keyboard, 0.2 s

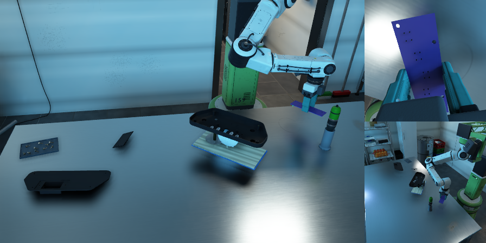R 560 744 1254, 1 100 0, -71 0 -71, 46. Base. Camera 844, 0 55 84, 100 0 0

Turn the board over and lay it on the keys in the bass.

> a31 r17 s17 e13 x4
